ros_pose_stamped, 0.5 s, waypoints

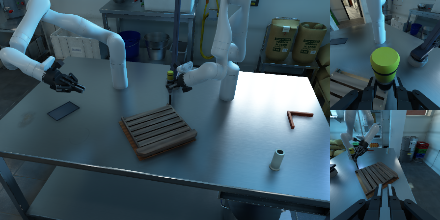R 520 -342 274, 0 93 -38, 100 0 0, 11. L 270 33 181, -48 -65 -59, -80 60 -1, 31. Camera 1415 219 914, -78 -15 -61, -19 98 0
right_pose: {position: {x: 0.5199, y: -0.3416, z: 0.2742}, orientation: {x: -0.586, y: -0.588, z: -0.393, w: 0.395}}
right_gripper: {position: 0.0110}
left_pose: {position: {x: 0.2696, y: 0.0329, z: 0.1806}, orientation: {x: 0.396, y: -0.797, z: 0.208, w: 0.405}}
left_gripper: {position: 0.0314}

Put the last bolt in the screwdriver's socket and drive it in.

right_pose: {position: {x: 0.5198, y: -0.3415, z: 0.2745}, orientation: {x: -0.586, y: -0.588, z: -0.393, w: 0.395}}
left_pose: {position: {x: 0.2706, y: 0.0294, z: 0.1795}, orientation: {x: 0.396, y: -0.797, z: 0.206, w: 0.406}}
left_gripper: {position: 0.0004}
